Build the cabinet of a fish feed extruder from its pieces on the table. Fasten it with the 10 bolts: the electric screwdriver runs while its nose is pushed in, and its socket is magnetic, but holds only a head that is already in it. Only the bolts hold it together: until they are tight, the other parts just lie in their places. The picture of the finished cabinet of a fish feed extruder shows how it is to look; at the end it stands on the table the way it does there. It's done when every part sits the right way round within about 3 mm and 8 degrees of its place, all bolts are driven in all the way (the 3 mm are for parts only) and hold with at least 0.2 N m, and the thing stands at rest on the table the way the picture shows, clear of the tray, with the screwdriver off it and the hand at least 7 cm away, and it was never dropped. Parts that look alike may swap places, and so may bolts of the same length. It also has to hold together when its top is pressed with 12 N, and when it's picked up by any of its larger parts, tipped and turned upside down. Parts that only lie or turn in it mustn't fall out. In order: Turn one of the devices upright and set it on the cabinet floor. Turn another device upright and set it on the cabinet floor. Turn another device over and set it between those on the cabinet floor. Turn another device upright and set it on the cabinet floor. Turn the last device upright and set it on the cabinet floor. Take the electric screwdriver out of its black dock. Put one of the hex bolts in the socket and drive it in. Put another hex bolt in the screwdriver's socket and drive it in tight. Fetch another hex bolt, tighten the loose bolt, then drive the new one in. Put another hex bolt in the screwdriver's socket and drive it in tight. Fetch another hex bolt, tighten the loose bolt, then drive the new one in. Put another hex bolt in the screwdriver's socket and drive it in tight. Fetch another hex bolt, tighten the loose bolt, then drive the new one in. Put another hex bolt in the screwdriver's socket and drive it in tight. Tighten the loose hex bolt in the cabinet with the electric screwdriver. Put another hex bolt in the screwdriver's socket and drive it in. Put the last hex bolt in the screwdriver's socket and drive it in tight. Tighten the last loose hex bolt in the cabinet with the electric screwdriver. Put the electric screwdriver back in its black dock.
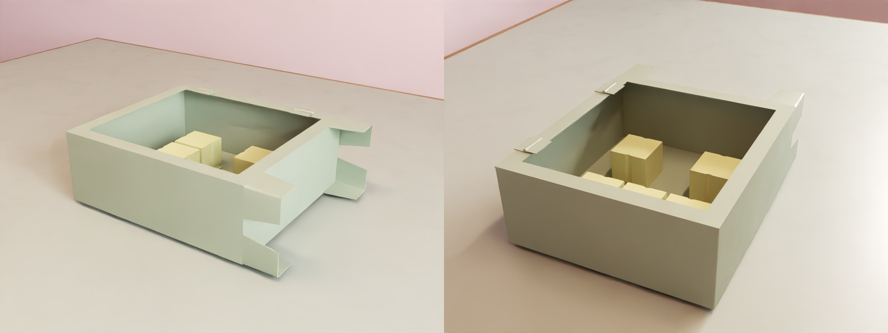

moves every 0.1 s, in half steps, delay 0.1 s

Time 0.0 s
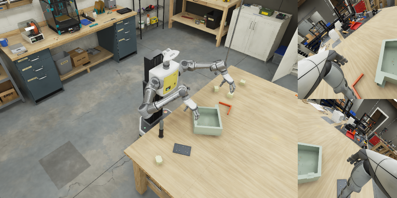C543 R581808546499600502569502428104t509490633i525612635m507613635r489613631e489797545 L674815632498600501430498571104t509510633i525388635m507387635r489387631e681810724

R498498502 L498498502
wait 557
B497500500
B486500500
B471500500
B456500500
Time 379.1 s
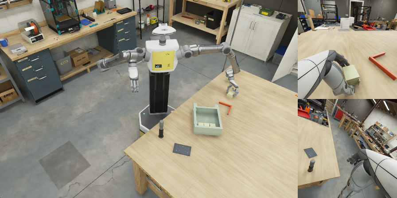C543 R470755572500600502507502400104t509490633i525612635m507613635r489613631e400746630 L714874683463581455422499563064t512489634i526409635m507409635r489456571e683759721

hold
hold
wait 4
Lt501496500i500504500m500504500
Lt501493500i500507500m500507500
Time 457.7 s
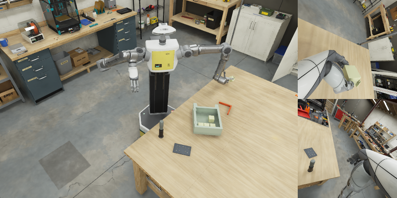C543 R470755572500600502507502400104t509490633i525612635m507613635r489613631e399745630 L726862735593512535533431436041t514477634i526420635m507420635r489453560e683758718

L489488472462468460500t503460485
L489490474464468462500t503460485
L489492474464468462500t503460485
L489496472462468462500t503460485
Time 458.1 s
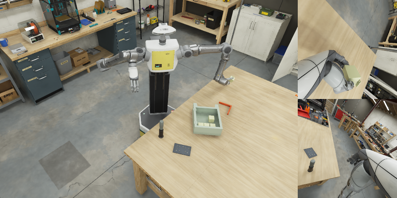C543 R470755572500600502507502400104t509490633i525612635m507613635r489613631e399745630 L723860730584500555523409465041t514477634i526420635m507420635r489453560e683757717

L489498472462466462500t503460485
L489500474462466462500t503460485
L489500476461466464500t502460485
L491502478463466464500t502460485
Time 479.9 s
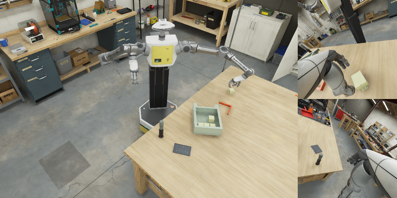C543 R469755596500600502507502400104t509490633i525612635m507613635r489613631e398745655 L723858698501600508600499500065t512490634i526408635m507408636r489457571e682775731

L498530506
L500540510500498500500
L500550512
L498552512
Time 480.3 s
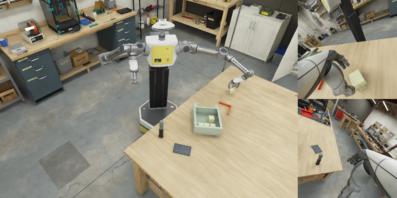C543 R469755596500600502507502400104t509490633i525612635m507613635r489613631e398745655 L723864699501600508600499501065t512490634i526408635m507408636r489457571e681780729

L496550512
L498540510
L496526506
L496514504
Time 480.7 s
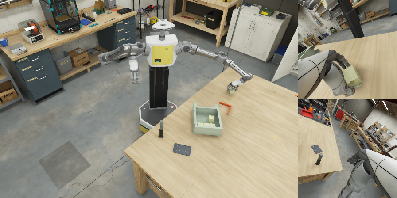C543 R469755596500600502507502400104t509490633i525612635m507613635r489613631e398745655 L723874701501600508600499502065t512490634i526408635m507408636r489456571e678788724

hold
hold
hold
hold
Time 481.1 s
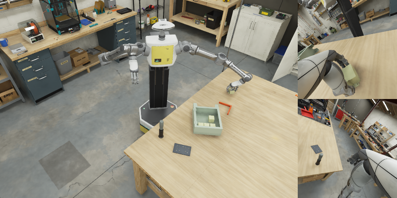C543 R469755596500600502507502400104t509490633i525612635m507613635r489613631e398745655 L723876702501600509600499502065t512490634i526408635m507408636r489457571e678790723

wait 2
Lt500499500
Lt501495500i500504500m500504500
Lt501492500i500507500m500508500
Lt502490500i500510500m500510500
Lt502490501i500510500m500510500
Lt502490501i500511500m500510500
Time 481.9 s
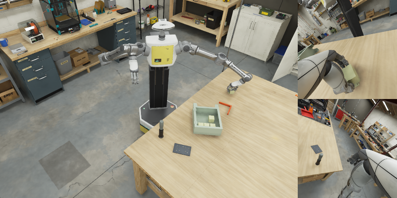C543 R469755596500600502507502400104t509490633i525612635m507613635r489613631e398745655 L723876702501600509600499502047t514480634i526417636m507417636r489456571e678790723

Lt500495499i499504499m500504499
Lt502478494i498511497m499511496r500500497
Lt504462487i497517495m499517493
Lt504459485i498519495m499519493r500500497
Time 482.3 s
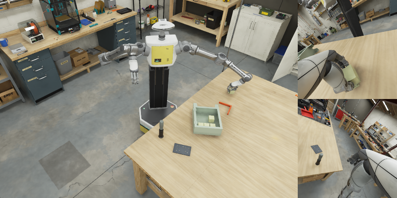C543 R469755597500600502507502400104t509490633i525612635m507613635r489613631e398745655 L723876702501600509600499502043t514479634i526420635m507420636r489456571e678790723

Lt504458484i498522494m500522492r500500497
Lt504459485r500500497
Lt504459485m499522492r500500497
Lt504459484r500499497
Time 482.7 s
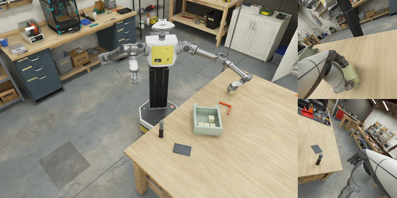C543 R469755596500600502507502400104t509490633i525612635m507613635r489613631e398745655 L723876702501600509600499502041t514477634i526421635m508420635r489456566e678790723

Lt504459484r500499497
Lt504459484r500499497
Lt504459485
Lt504459485r500499498
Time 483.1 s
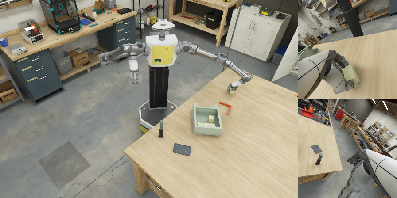C543 R469755596500600502507502400104t509490633i525612635m507613635r489613631e398745655 L723876702501600509600499502041t514477634i526420635m507420635r489455562e678790723

Lt504459485
Lt504459485i498522495r499498499
Lt504459485
Lt504459485
Lt504459485
Lt503459485
Lt503460485i497521494
Lt503460486m499521493
Lt503460486
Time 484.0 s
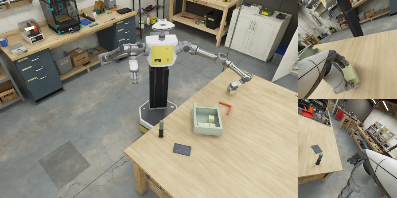C543 R469755596500600502507502400104t509490633i525612635m507613635r489613631e398745655 L723876702501600509600499502041t514478634i526421635m507420635r488453560e678790723

Lt503460485
Lt503460485
Lt503460485
Lt503459485
Lt503459485
Lt503459485
Lt503460485
Lt503460485
Lt503460485
Lt503459485
Lt502459485
Lt502459485
Lt502460485
Lt502460485
Lt502460485
Lt502459485
Lt502459485
Lt502459485
Lt502460485
Lt502460485
Lt502460485
Lt502459485
Lt501459485
Lt501459485
L494488498500498500500t501460485
L490478494500496500500t501460485
L481466485500492500500t501460485
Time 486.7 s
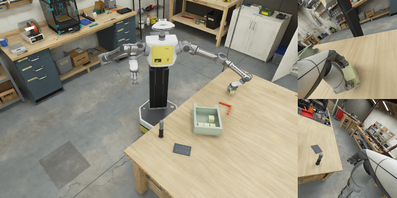C543 R469755596500600502507502400104t509490633i525612635m507613635r489613631e398745655 L723876701501600509600499502041t514478634i525421635m506420635r488453560e678790724

L467460473500488500500t501459485e514452543
L452456456498482500500t501459485
L438456443498476500500t501459485
L429458433500472502500t501460485
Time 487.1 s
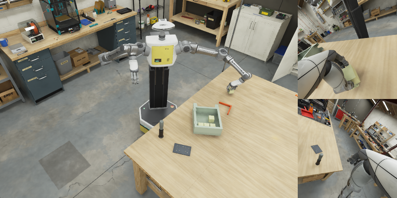C543 R469755597500600502507502400104t509490633i525612635m507613635r489613631e398745655 L717869695501600509599498510041t514478634i525421635m506420635r488453560e681780733

L423458427498472502500t501460485
L421460425498470502500t501460485
L423460427498470502500t500460485e504452504
L425462429498470502500t500460485
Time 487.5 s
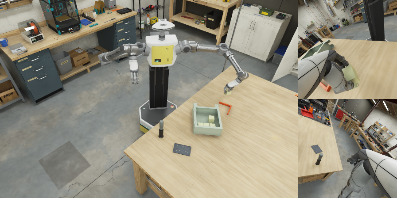C543 R469755596500600503507502400104t509490633i525612635m507613635r489613631e398745655 L702861681500600510595498530041t514478634i525421635m506420635r488453560e682769738

L427464429498470502500t500460485
L425464427498470502500t500460485
L425460427496472500500t500460485
L423458427496472500500t500460485
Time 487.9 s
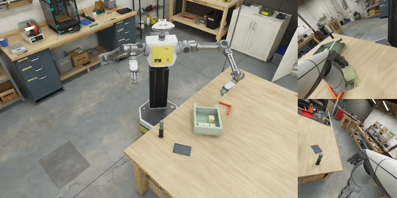C543 R469755596500600502507502400104t509490633i525612635m507613635r489613631e399745655 L686855666497599510587498549041t514478634i525421635m506420635r488453560e683761738

L425458429498470502500t500460485
L425460427498470502500t500460485i499520495
L425462427498470500500t500460485
L423466427496472500500t500460485
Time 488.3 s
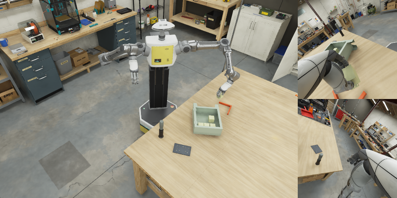C543 R469755596500600502507502400104t509490633i525612635m507613635r489613631e399745655 L671847651495599509575498566041t514478634i526421635m506420635r488453560e683756735

L423468429496472500500t499460486e501502470
Re500498498 L427474433498474500500t499461486
L431478435498474500500t499461486
L431490435496474500500t499461486i497519495
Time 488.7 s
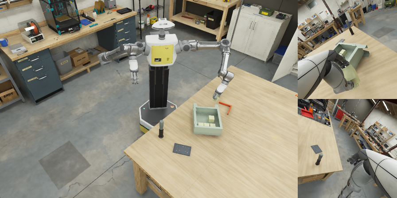C543 R469754596500600502507502400104t509490633i525612635m507613635r489613631e398744655 L655841636494600508561497579041t514478634i527421635m507420635r488453560e683756730

L433490431496474500500t499461486
L431496431496472500500t499461486m500520493
L429498429498472500500t499461486
L427496425496470500500t499461486
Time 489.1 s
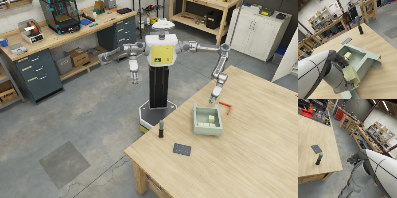C543 R469755596500600502507502400104t509490633i525612635m507613635r489613631e398745655 L641840622493600507545497589041t514477634i526421635m507420635r488453560e682766722

L427496425496470500500t499461486
L427498425498470500500t499461486
L429504429498472498500t499461486
L440508441498478498500t499461486
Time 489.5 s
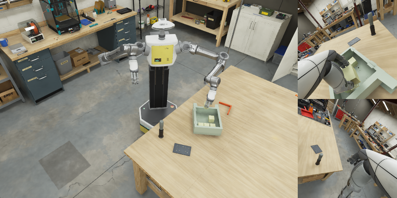C543 R469755596500600502507502400104t509490633i525612635m507613635r489613631e398745655 L627840606491599505526498597040t514477634i526421635m508420635r488453560e677782709

L452510458498484498500t499462486
L471510475498490500500t499462486
L484512489498494500500t499462486m498520493
L494506498t499461486
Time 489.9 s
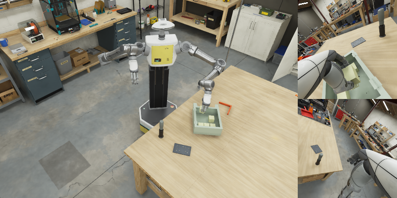C543 R469755596500600502507502400104t509490633i525612635m507613635r489613631e398745655 L617843596491600504514498599040t514477634i526421635m508420635r488453560e670793698

Lt499461486
Lt499461486
Lt499461486
Lt499461486
L500498502t499461486
Lt499461486
